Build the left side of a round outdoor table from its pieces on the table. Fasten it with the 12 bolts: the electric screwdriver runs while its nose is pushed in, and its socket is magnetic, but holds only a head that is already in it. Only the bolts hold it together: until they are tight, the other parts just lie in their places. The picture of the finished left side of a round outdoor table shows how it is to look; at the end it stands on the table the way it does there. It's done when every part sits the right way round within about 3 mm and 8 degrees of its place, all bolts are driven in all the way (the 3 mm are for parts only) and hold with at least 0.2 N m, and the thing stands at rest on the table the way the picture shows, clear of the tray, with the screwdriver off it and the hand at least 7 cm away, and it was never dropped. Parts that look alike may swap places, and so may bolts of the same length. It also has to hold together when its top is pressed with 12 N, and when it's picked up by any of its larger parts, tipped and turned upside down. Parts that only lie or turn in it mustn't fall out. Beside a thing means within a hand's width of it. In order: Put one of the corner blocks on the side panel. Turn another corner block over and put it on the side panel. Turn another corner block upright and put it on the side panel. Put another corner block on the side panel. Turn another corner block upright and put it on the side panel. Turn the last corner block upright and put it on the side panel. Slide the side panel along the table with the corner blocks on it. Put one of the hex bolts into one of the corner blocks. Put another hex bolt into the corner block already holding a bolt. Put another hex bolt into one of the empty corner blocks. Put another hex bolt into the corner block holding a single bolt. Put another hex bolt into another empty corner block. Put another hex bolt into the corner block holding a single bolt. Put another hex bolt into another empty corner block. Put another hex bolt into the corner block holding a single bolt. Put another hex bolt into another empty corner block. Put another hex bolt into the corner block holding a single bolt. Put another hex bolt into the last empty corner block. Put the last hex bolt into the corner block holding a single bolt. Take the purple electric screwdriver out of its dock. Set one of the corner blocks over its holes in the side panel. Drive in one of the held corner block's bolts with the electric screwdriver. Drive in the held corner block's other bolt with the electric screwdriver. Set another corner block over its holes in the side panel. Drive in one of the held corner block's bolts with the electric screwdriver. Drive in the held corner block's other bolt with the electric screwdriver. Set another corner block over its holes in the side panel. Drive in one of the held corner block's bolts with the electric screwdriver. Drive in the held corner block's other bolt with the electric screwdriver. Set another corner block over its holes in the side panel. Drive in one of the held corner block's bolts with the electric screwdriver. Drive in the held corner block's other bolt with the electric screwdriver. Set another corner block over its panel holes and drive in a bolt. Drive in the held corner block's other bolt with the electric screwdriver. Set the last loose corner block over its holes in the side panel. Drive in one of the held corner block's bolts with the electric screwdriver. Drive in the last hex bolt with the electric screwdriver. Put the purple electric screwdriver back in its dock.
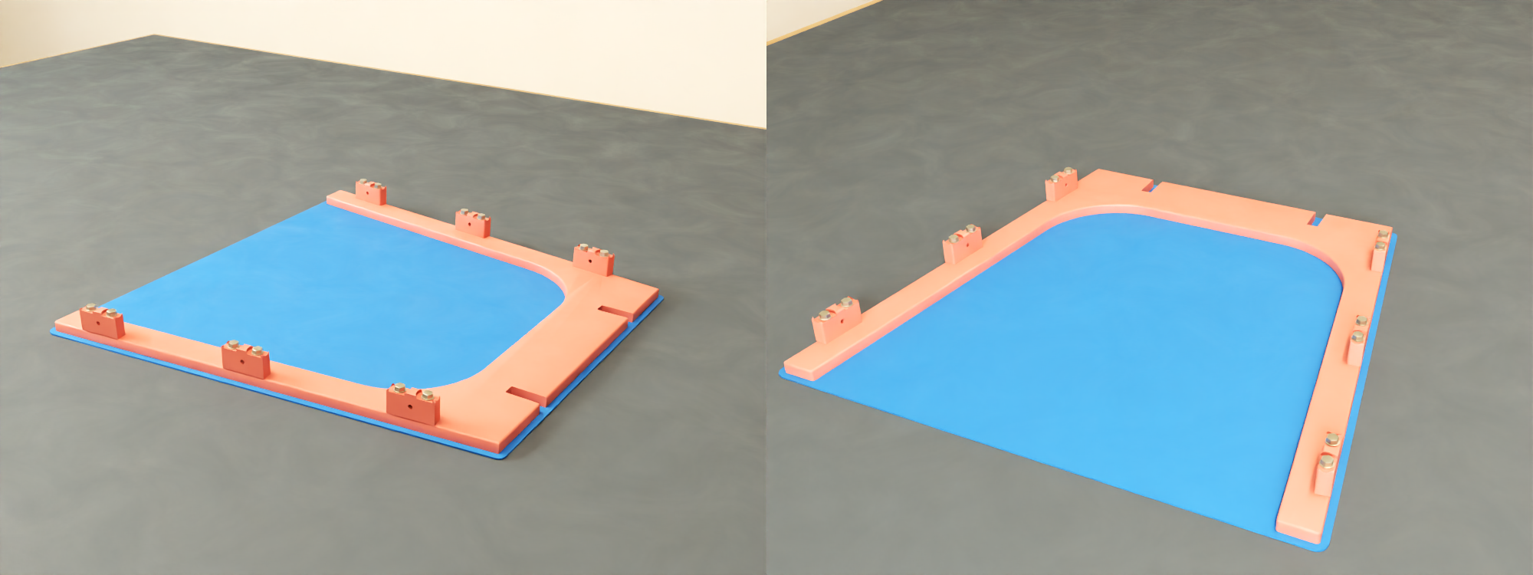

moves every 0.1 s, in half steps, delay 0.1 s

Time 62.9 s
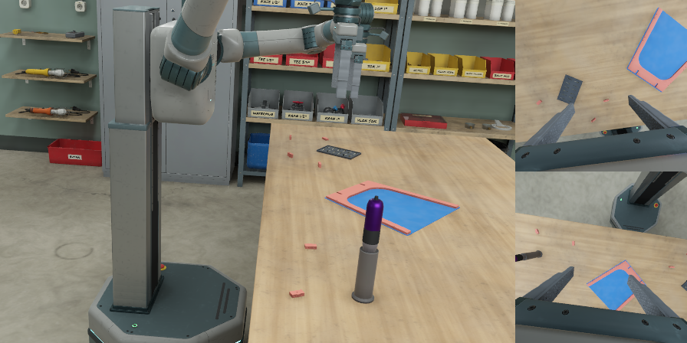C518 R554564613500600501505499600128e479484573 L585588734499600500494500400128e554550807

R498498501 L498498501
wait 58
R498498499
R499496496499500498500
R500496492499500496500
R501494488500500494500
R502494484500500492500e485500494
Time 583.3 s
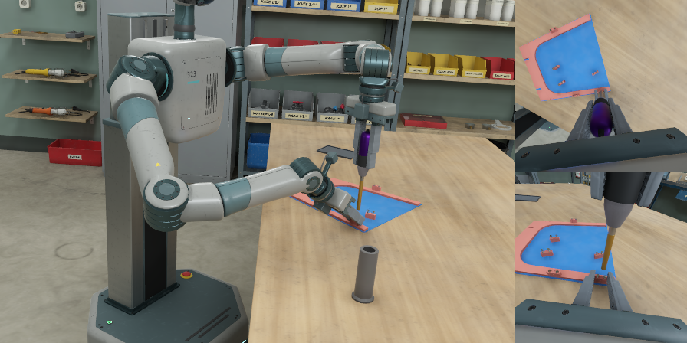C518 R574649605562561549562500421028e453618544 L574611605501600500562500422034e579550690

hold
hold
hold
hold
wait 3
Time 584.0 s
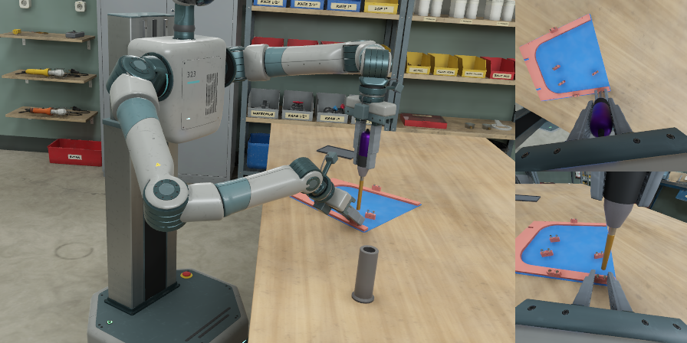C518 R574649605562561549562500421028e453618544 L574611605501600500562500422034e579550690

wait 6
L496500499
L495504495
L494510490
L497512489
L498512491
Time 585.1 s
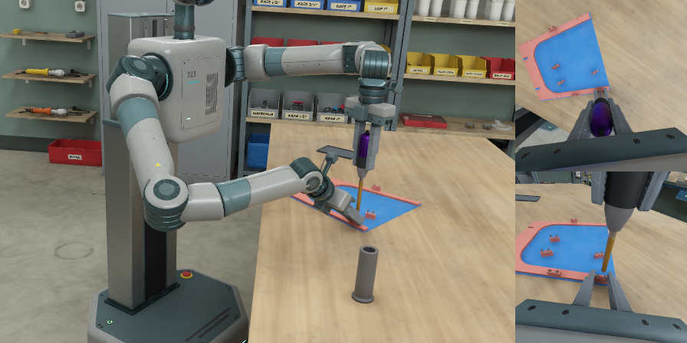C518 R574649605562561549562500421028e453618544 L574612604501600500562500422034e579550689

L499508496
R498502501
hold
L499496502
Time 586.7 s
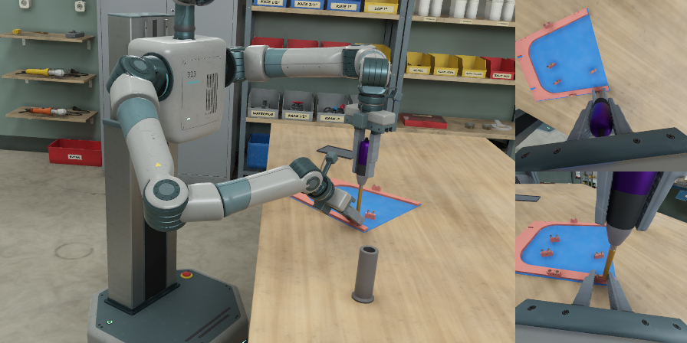C518 R574649605562561549562500421028e453618544 L574616602501600500562499422034e579553687

L499506502
L499508502
hold
hold
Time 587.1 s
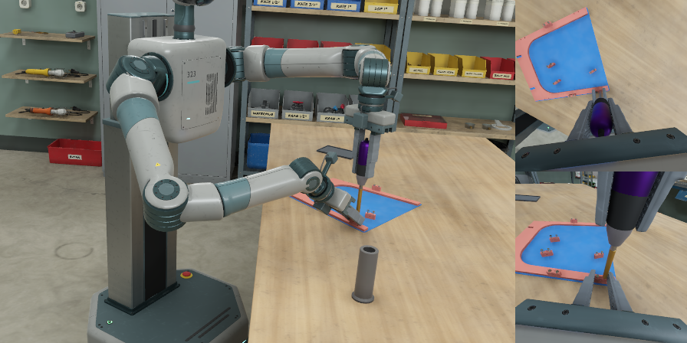C518 R574649605562561549562500421028e453618544 L574616602501600500562499422034e579553687

L499508502
hold
hold
L499508502
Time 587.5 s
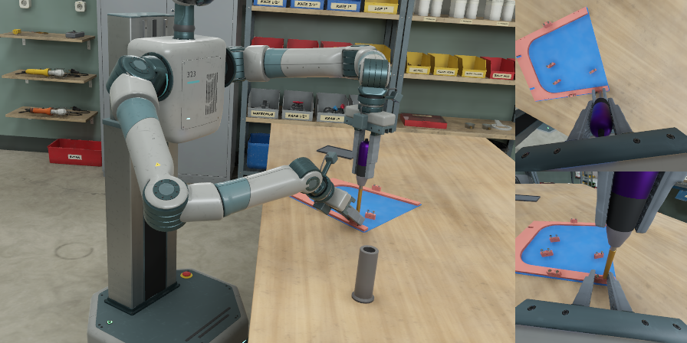C518 R574649605562561549562500421028e453618544 L574617602501600500562500422034e579553687

hold
hold
L499508504
hold
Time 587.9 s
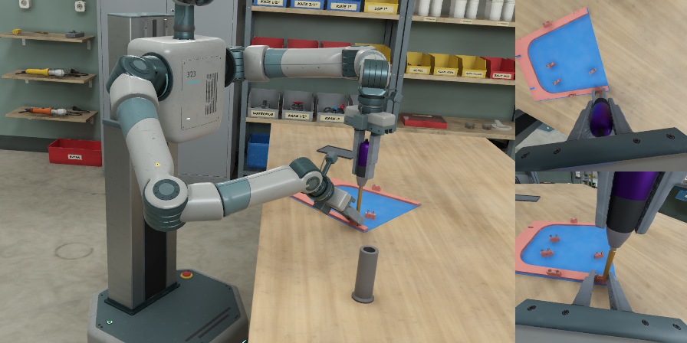C518 R574649605562561549562500421028e453618544 L574617602501600500562500422034e579553687

hold
hold
R499502502 L499508502
hold
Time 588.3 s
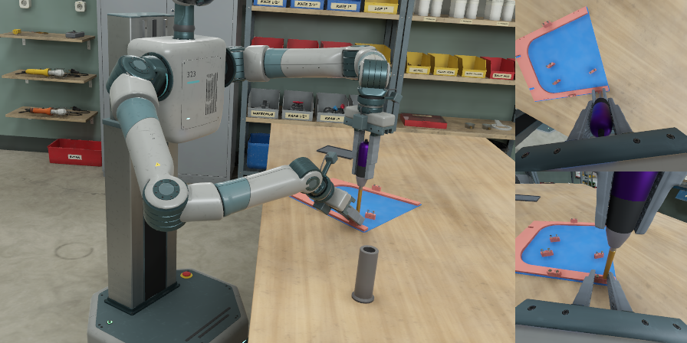C518 R574649605562561549562500421028e453618544 L574617602501600500562499422034e579553687

hold
hold
L499508502
hold
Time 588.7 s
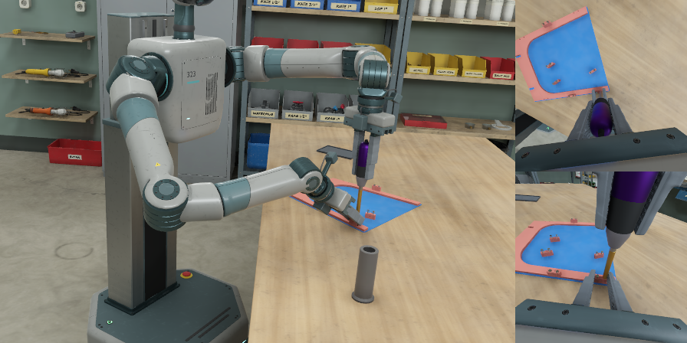C518 R574649605562561549562500421028e453618544 L574617602501600500562500422034e579554687

hold
L499508504
hold
hold
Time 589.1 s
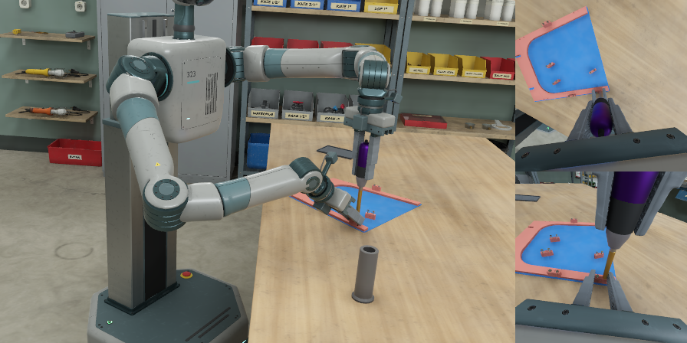C518 R574649605562561549562500421028e453618544 L574617602501600500562500422034e579554687

L499508502
hold
L499508502
hold
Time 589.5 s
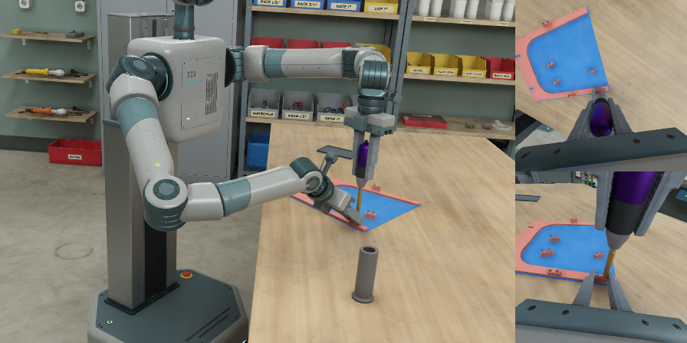C518 R574649605562561549562500421028e453618544 L574618602501600500562499422034e579554687

L499510504
hold
hold
hold
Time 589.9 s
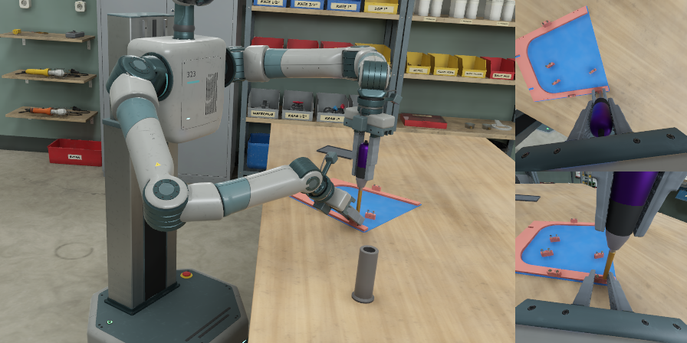C518 R574649605562561549562500421028e453618544 L574618602501600500562499422034e579554687

hold
hold
L499508502
hold
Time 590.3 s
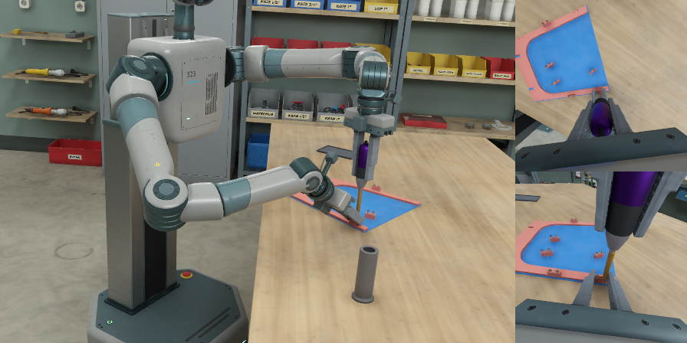C518 R574649605562561549562500421028e453618544 L574618602501600500562499422034e579554687

hold
hold
L499508502
hold
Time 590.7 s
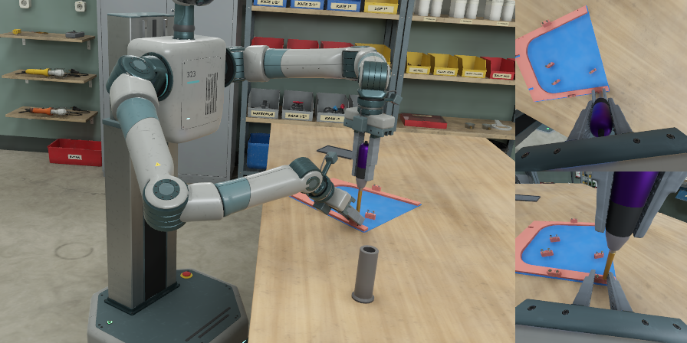C518 R574649605562561549562500421028e453618544 L574618602501600500562499422034e579554687

hold
L499508504
hold
L499508504
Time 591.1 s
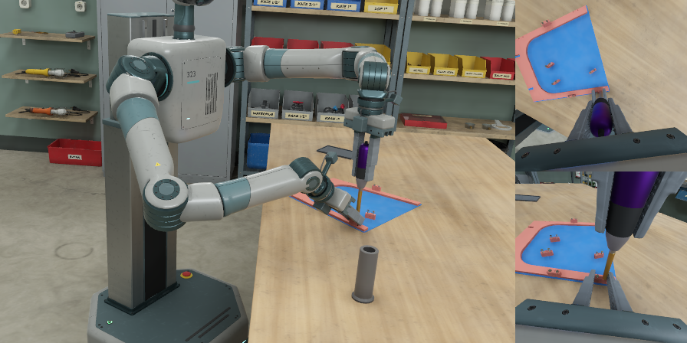C518 R574649605562561549562500421028e453618544 L574618602501600500562500422034e579554687

hold
L499508502
hold
hold
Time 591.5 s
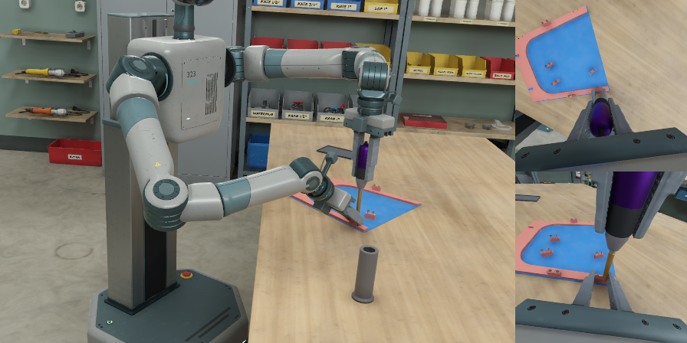C518 R574649605562561549562500421028e453618544 L574618602501600500562499422034e579554687

hold
hold
L499508504
hold
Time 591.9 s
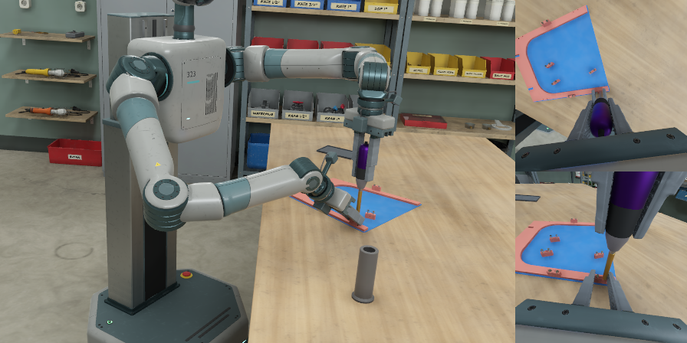C518 R574649605562561549562500421028e453618544 L574618602501600500562500422034e579554687

hold
hold
L499508502
hold
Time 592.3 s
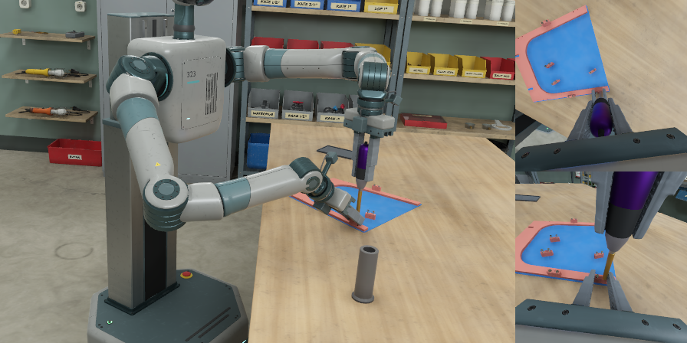C518 R574649605562561549562500421028e453618544 L574619602501600500562499422034e579554687

hold
hold
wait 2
Le502554492
L499506504
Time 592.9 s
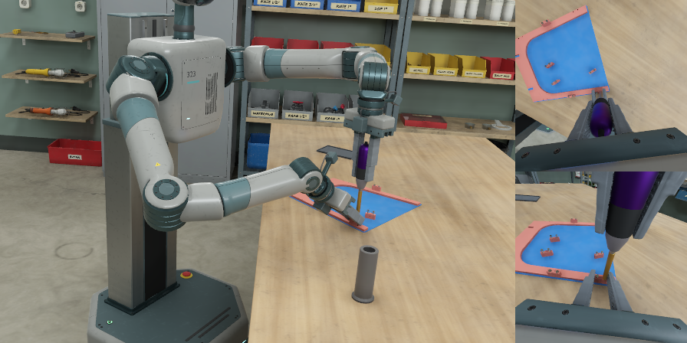C518 R574649605562561549562500421028e453618544 L574618602501600500562500422034e579554687

L499500504
L499490504
L499480504
L497470503
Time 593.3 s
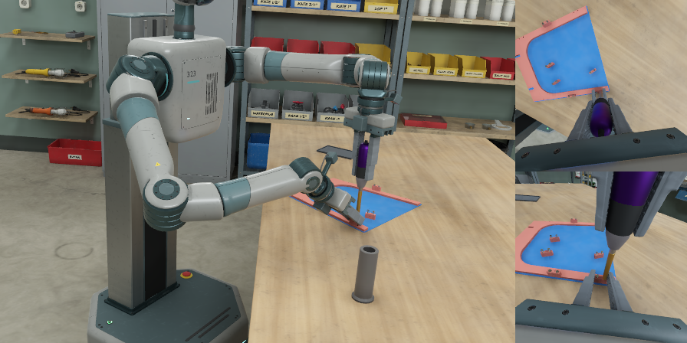C518 R574649605562561549562500421028e453618544 L574618602501600500562499422034e579560687

L494464509
L490466514
L485484517
R499504502 L487494517
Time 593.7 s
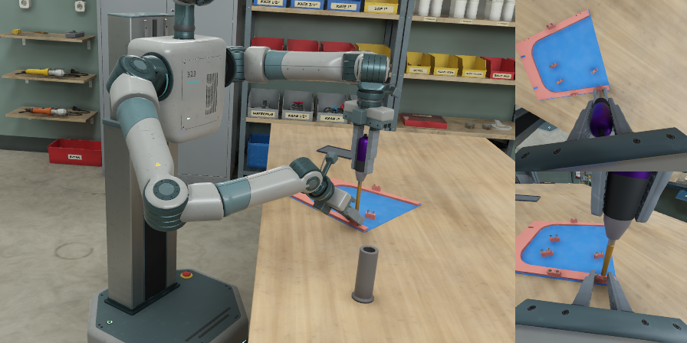C518 R574649605562561549562500421028e453618544 L573613603501600500562499422034e579557687

L490500514
L494502509
R499502502
hold
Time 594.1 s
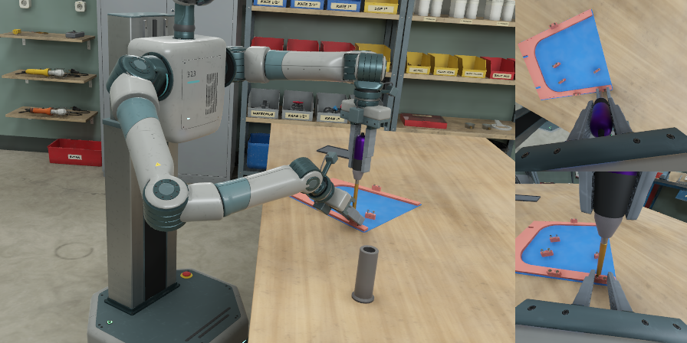C518 R574649605562561549562500421028e453618544 L571614605501600500562500422034e580557689

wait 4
L499498504
L499502504
L499506504
L499508504
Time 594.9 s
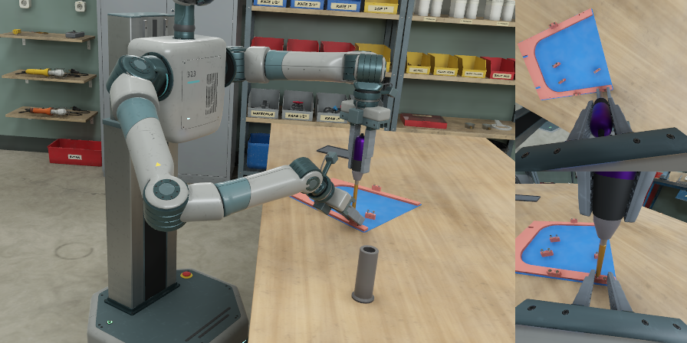C518 R574649605562561549562500421028e453618544 L571614605501600500562500422034e580558689

L499506504
L499506502
L499506502
L499508502
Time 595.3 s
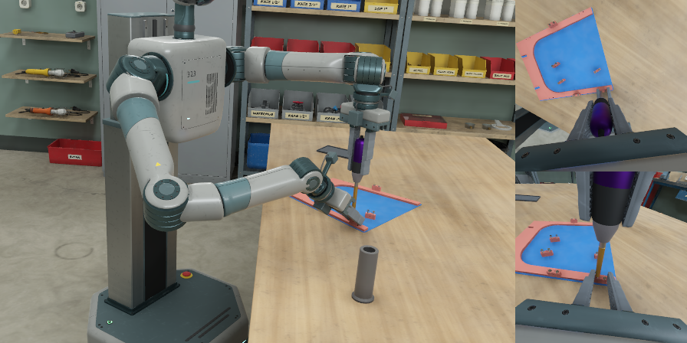C518 R574649605562561549562500421028e453618544 L571616606501600500562499422034e581559690

hold
L499506504
hold
L499506502
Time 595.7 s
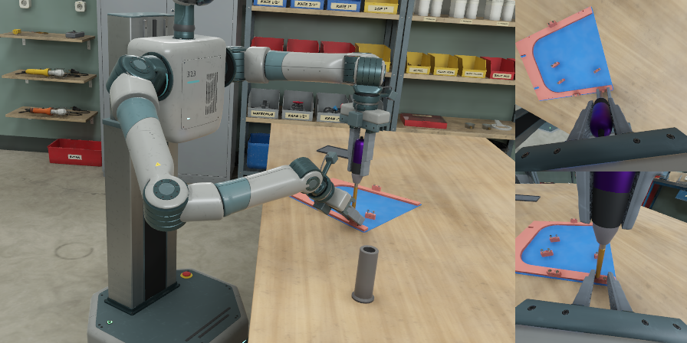C518 R574649605562561549562500421028e453618544 L571616606501600500562499422034e581559690

L499506502502500501500
L499508502
hold
hold
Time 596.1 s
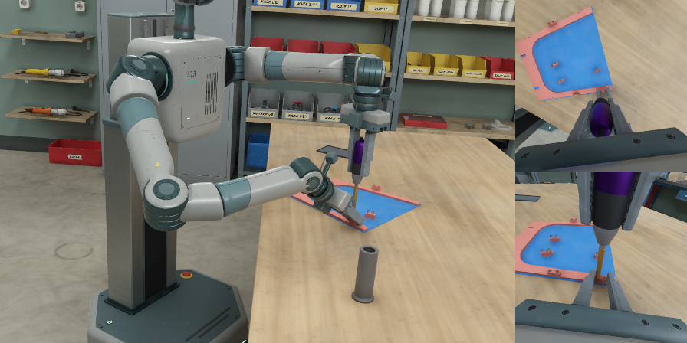C518 R574649605562561549562500421028e453618544 L571616605501600500562500422034e580559689

hold
L499508504
hold
hold
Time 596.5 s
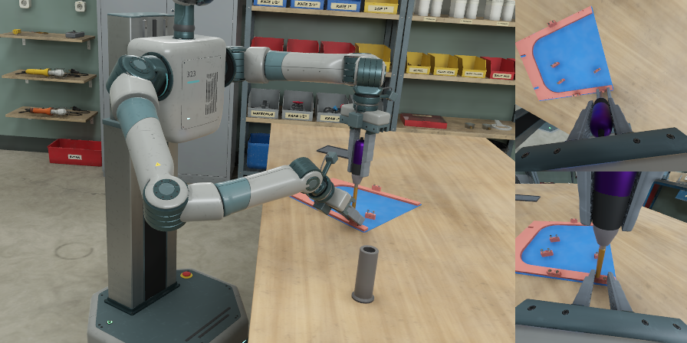C518 R574649605562561549562500421028e453618544 L571617605501600500562500422034e580559689

L499508504
hold
hold
hold
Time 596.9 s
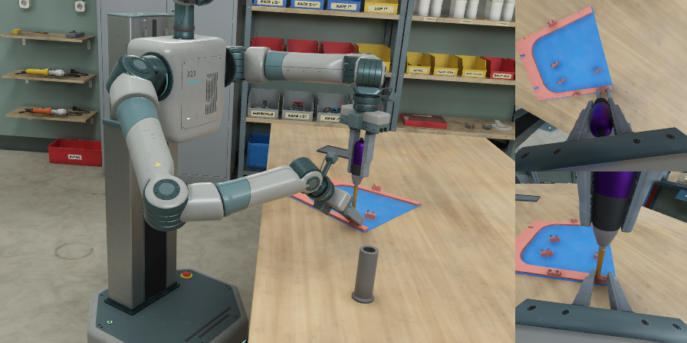C518 R574649605562561549562500421028e453618544 L571617605501600500562500422034e580559689

L499508504
hold
hold
hold
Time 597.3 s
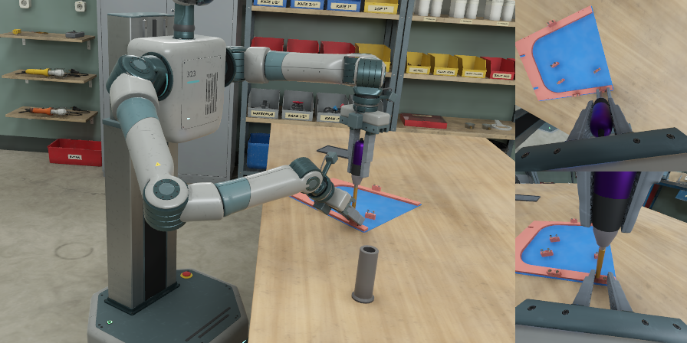C518 R574649605562561549562500421028e453618544 L571617605501600500562500422034e580560689

L499508504
hold
hold
L499508504
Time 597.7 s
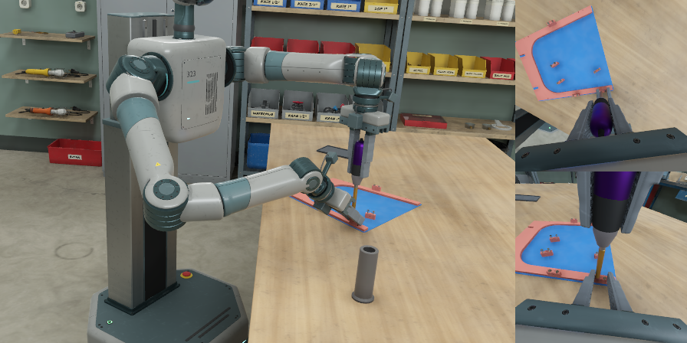C518 R574649605562561549562500421028e453618544 L571617605501600500562500422034e581560689

hold
hold
L499508504
hold
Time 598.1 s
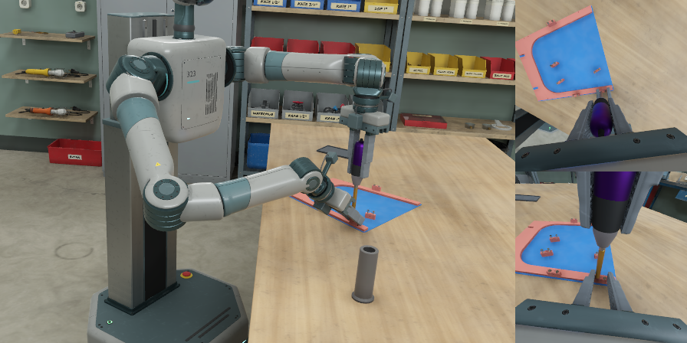C518 R574649605562561549562500421028e453618544 L571617605501600500562500422034e581560689

hold
hold
L499508504
hold
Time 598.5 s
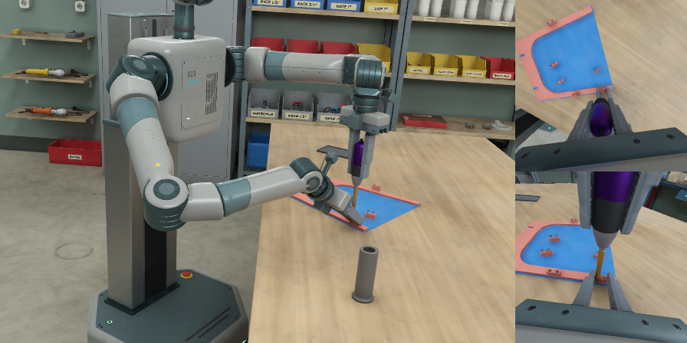C518 R574649605562561549562500421028e453618544 L571618605501600500562500422034e581560689

hold
L499508504
hold
hold
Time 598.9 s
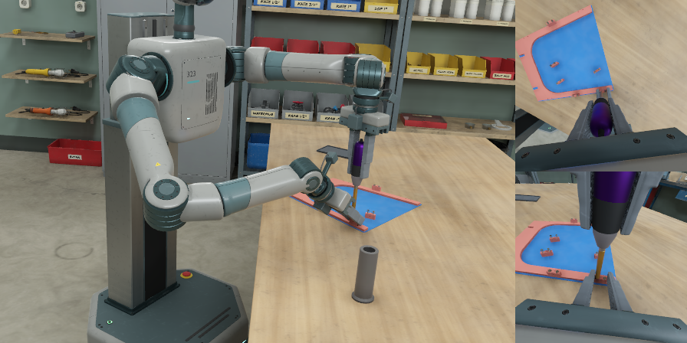C518 R574649605562561549562500421028e453618544 L571618605501600500562500422034e581560689

L499508504
hold
L499508504
hold
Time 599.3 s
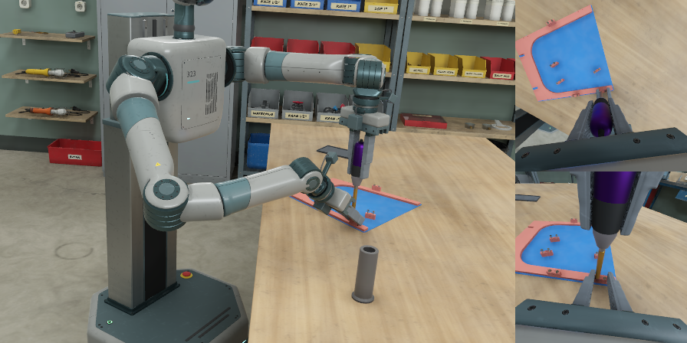C518 R574649605562561549562500421028e453618544 L571618605501600500562500422034e581560689

L499508504
hold
L499508504
hold
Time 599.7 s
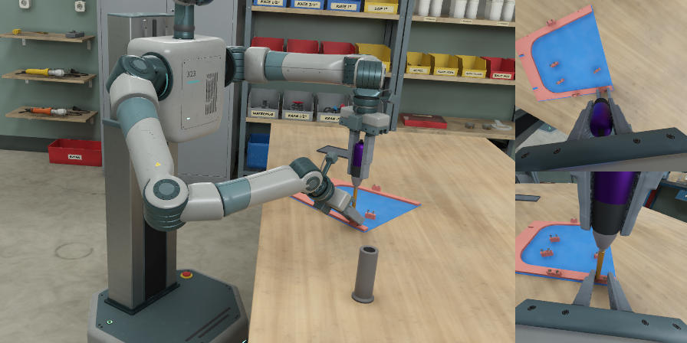C518 R574649605562561549562500421028e453618544 L571618605501600500562500422034e581560689

L499508504
hold
L499508504
hold
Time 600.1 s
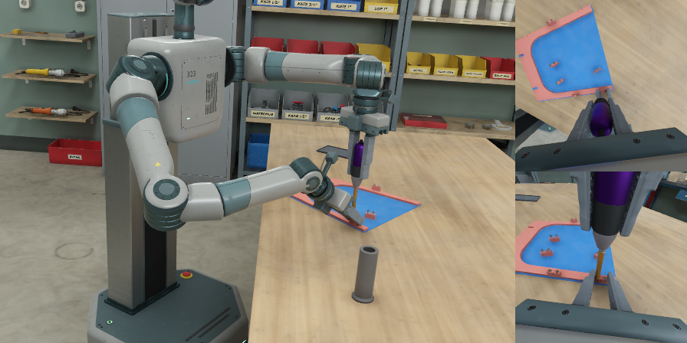C518 R574649605562561549562500421028e453618544 L571618605501600500562500422034e581560689

L499508504
hold
hold
L499508504
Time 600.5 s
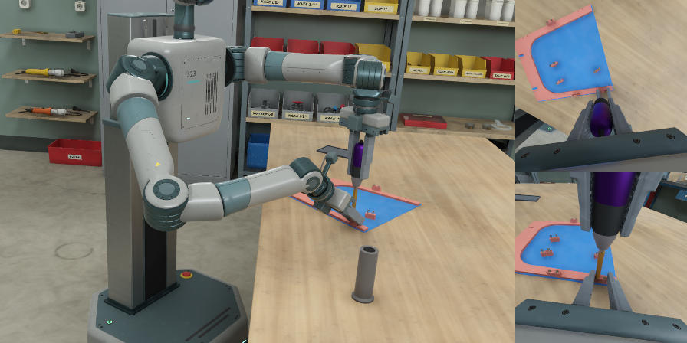C518 R574649605562561549562500421028e453618544 L571619605501600500562500422034e581560689

hold
hold
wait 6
Le499526496
hold
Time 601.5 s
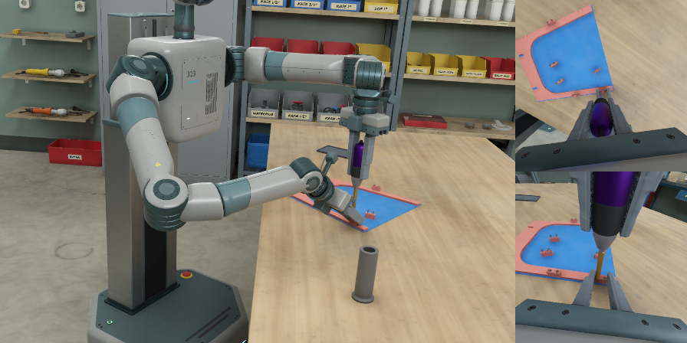C518 R574649605562561549562500421028e453618544 L571619605501600500562500422034e581560689

L499504504
L499496504
L499484504
L499472502
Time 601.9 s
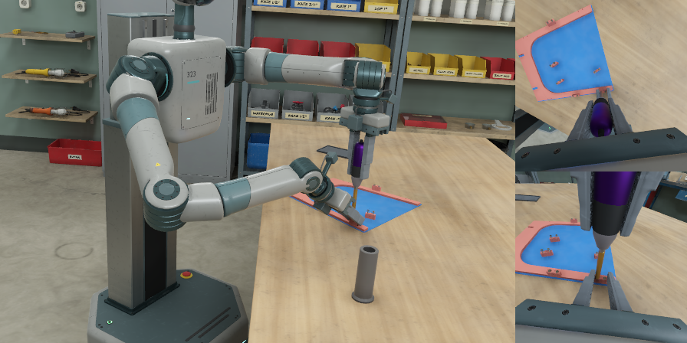C518 R574649605562561549562500421028e453618544 L571618605501600500562500422034e581563689

L501470498
L504468493
L507484488
R499504502 L510498484
